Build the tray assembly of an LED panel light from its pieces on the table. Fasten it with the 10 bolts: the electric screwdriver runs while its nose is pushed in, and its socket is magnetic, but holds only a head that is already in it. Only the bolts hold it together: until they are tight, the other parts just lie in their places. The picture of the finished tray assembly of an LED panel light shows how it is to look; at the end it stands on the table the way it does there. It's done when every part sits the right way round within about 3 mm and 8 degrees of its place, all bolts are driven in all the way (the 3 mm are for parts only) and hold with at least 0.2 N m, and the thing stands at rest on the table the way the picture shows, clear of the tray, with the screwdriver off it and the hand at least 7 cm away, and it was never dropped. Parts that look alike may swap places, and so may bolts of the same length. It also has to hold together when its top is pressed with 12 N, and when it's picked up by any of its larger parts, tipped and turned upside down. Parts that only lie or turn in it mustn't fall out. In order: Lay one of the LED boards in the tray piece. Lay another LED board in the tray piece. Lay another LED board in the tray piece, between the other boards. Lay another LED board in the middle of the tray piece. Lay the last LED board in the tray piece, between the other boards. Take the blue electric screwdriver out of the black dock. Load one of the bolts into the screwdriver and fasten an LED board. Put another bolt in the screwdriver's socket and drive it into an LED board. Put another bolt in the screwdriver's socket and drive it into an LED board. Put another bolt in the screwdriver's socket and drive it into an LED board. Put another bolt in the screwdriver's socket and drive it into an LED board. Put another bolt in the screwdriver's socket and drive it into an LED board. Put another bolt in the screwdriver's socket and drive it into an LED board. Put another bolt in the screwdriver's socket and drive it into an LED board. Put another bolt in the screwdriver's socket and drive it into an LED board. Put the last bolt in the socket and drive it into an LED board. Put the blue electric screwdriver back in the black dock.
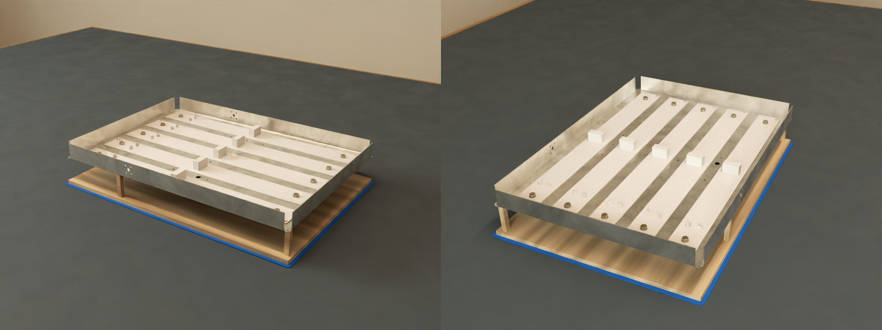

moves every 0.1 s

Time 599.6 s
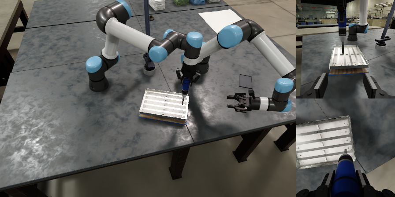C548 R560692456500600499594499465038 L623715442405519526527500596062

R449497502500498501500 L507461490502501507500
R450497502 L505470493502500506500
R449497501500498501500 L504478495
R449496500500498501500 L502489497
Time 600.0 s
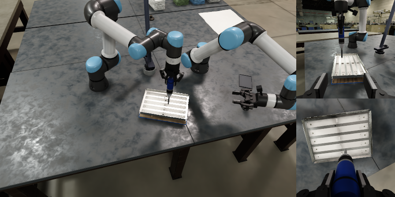C548 R534691457500600499595499468038 L626700439404512527527500596062

R449496501500498501500
R449497501500498501500
R449497500500498501500 L499500500500500501500
R453498500
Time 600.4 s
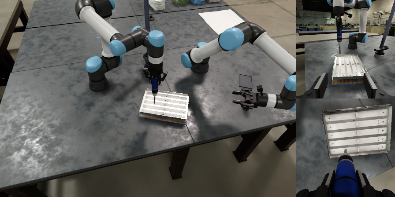C548 R512691458501600499596499471038 L626700438404511527527500596062

R459502500500499501500
R468511499500499501500
R478518499500499501500
R489520499
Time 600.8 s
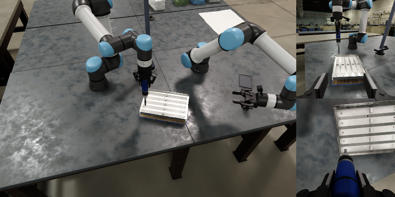C548 R500697458500600500596500472038 L626700438404511527527500596062

R496518499
R499513500
R500508500
R500505500
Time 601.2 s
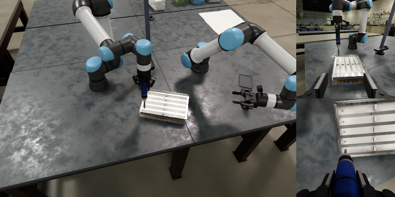C548 R499702457500600499596500472038 L626700438404511527527500596062

R500503500
R500501500
hold
hold
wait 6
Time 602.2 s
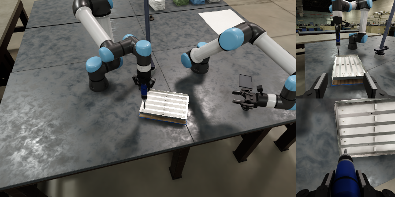C548 R499704457500600499596500472038 L626700438404511527527500596062

R500500498
R499502496
R499504495
R499504496
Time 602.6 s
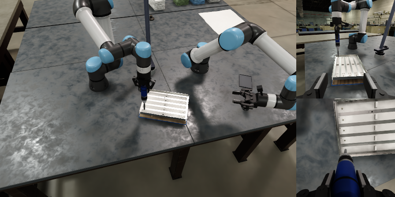C548 R499705456500600500596500472038 L626700438404511527527500596062

R499503498
R499502499
R500501500
R500500500
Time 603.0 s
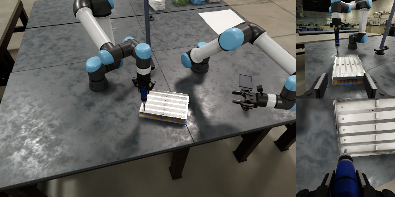C548 R499707455500600499596500472038 L626700438404511527527500596062

hold
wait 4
R500499500
R500500500
R500500499
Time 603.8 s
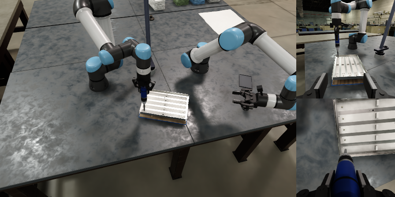C548 R499707455500600499596500472038 L626700438404511527527500596062

R500500499
R500500499
hold
R500500500
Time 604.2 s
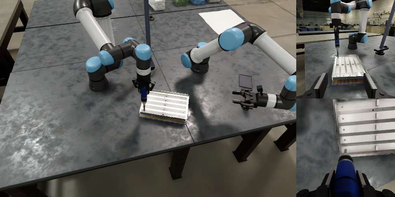C548 R499707455500600500596500472038 L626700438404511527527500596062

R501500501
hold
R500500500
hold
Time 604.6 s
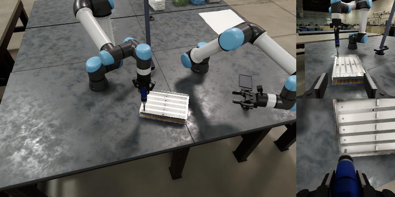C548 R499707455499600500596500472038 L626700438404511527527500596062

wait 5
R500501500
hold
R500502500
R500502501
hold
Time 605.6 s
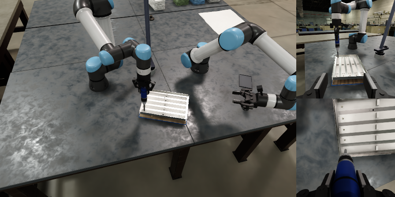C548 R499708455500600499596500472038 L626700439404511527527500596062

hold
R500502500
hold
hold
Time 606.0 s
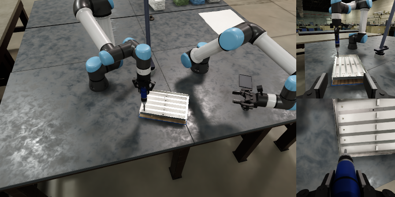C548 R499708455500600499596500472038 L626700439404511527527500596062

hold
R500502500
hold
R500503500
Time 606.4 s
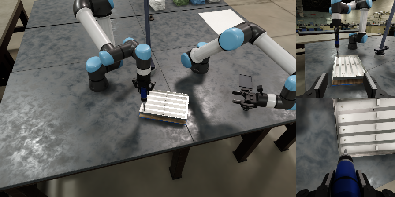C548 R499708455500600499596500472038 L626700438404511527527500596062

hold
hold
hold
hold
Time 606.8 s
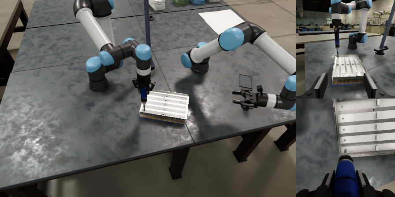C548 R499708455500600499596500472038 L626700439404511527527500596062

hold
hold
R500503500
hold
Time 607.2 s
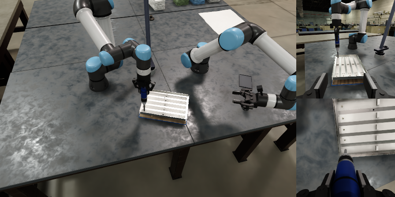C548 R499708455500600499596500472038 L626700438404511527527500596062

hold
hold
hold
hold
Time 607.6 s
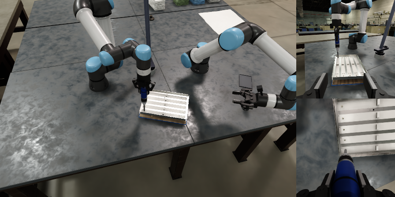C548 R499709455500600499596500472038 L626700438404511527527500596062

R500503500
hold
hold
hold
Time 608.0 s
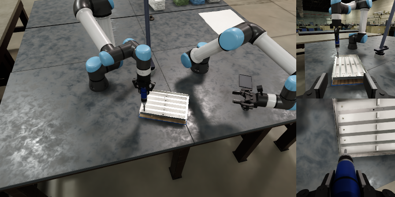C548 R499709455500600499596500472038 L626700439404511527527500596062

hold
hold
R500503500
hold
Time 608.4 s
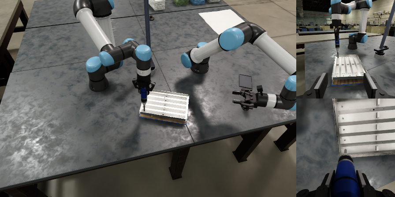C548 R499709455499600500596500472038 L626700438404511527527500596062

hold
hold
hold
hold
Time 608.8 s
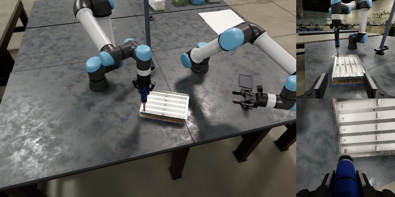C548 R499709455499600500596500472038 L626700439404511527527500596062

hold
R500503500
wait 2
R500501500
R500498500
R500498500
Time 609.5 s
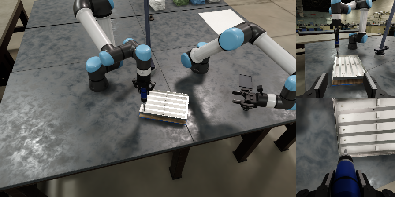C548 R499709455499600500596500472038 L626700439404511527527500596062

R500499500
hold
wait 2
R500500500
R500501500
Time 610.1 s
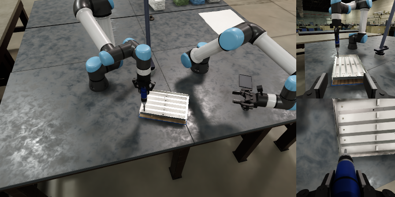C548 R499708455500600499596500472038 L626700438404511527527500596062

R500502500
hold
R500502500
hold
hold
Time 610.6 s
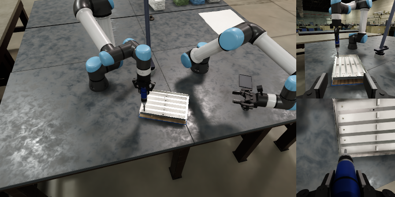C548 R499709455500600499596500472038 L626700439404511527527500596062

hold
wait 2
R500502500
hold
R500503500
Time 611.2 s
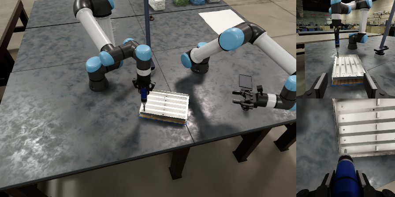C548 R499709455499600500596500472038 L626700439404511527527500596062

hold
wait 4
R500503501
hold
hold
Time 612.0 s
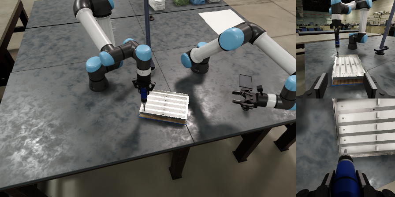C548 R499709455499600499596500472038 L626700439404511527527500596062

hold
R500503500
hold
hold
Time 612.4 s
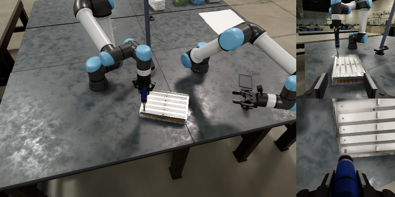C548 R499709455499600499596500472038 L626700439404511527527500596062

hold
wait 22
R500500500 L497499501
R500495500 L490497503
R500488501 L481495506
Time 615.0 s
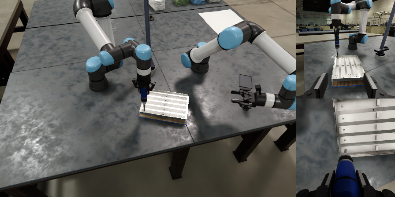C548 R499708455500600499596500472038 L623699439404511527527500596062

R500478501 L471494508
R501466500 L462493510
R502458500 L455492513
R504453500500502500500 L455492513
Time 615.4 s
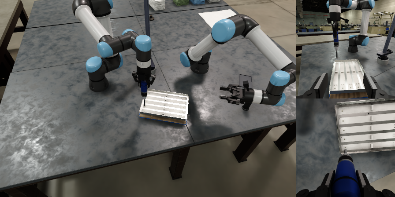C548 R499693456500600499596500472038 L606696445404510527527500596062

R509451500500506500500 L458493511
R518459500500512500500 L467495508
R529476501500520500500 L477496506
R536491501501525500500 L484496505
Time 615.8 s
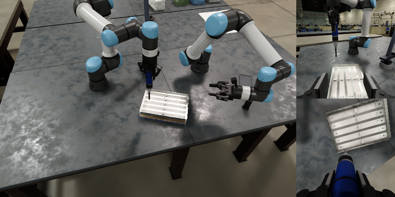C548 R509679456499600499587500450038 L592694448404511527527500596062

R540500501501527500500 L490497504
R540504501500527499500 L494498502
R540505501500526499500 L497500501
R539505502500526499500
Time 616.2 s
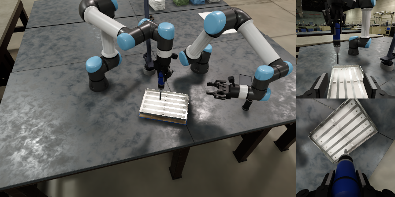C548 R526681456498600499560501420038 L590694449404511527527500596062

R538505501500527499500
R537504501500527499500
R538504501500527500500
R539504502500527500500
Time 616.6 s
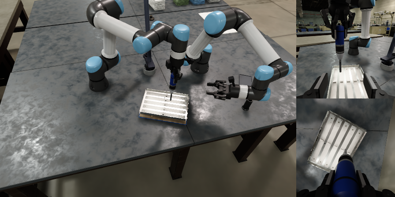C548 R543683457497600499522500402038 L590694449404511527527500596062

R538505501500526500500
R535504500500524499500
R531504500500522499500
R523502500500517499500
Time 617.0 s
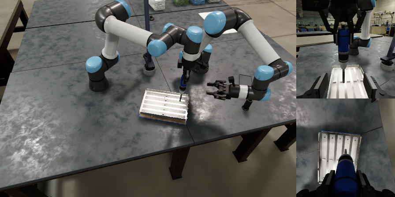C548 R558685457497600500487499401038 L590694449404511527527500596062

R517501501500512500500
R512501501500509500500
R509501500500507500500
R506500500500504499500
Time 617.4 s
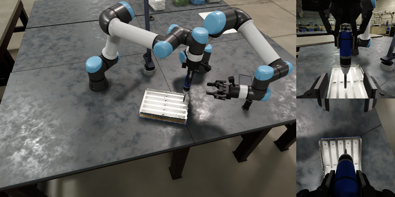C548 R563686457497600500474499403038 L590694449404511527527500596062

R504499500500502499500
R502499500500502500500
R501499500
hold
